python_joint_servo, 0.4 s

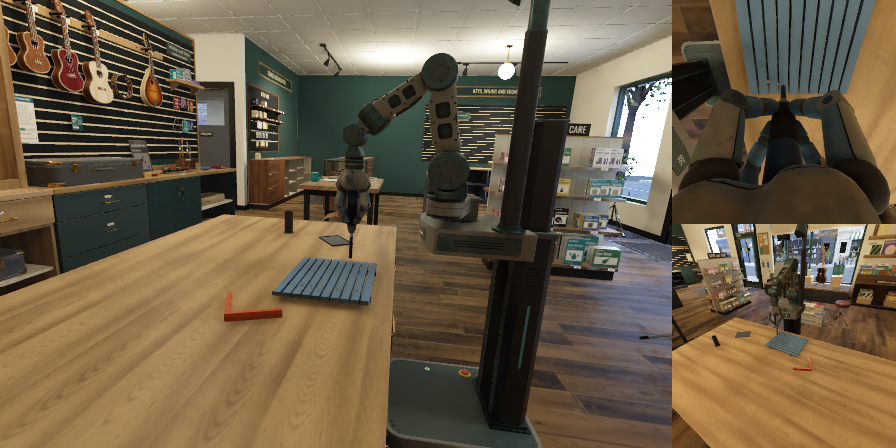R joints -68 78 3 130 -1 47 37, 400 107 176, 0 1 -100, 69 -72 0, 25, tips 0 -23 155, 22 0 156, 0 21 155, -22 0 156. Torso joints 594. Base. Camera 289 1224 398, 14 -97 -21, -99 -15 4
arm.servo_j([-1.191, 1.368, 0.050, 2.266, -0.013, 0.827, 0.639])
arm.gripper.move(0.025)
arm.move_thumb(0.000, -0.023, 0.155)
arm.move_index(0.022, 0.000, 0.156)
arm.move_middle(0.000, 0.021, 0.155)
arm.move_ring(-0.022, 0.000, 0.156)
torso.move(0.594)
base.move(0.000, 0.000, 0.000)

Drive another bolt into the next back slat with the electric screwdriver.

arm.servo_j([-1.187, 1.369, 0.061, 2.274, -0.007, 0.810, 0.632])
arm.gripper.move(0.010)
arm.move_thumb(0.001, -0.010, 0.149)
arm.move_index(-0.007, 0.003, 0.138)
arm.move_middle(0.005, -0.004, 0.141)
arm.move_ring(0.004, 0.003, 0.141)
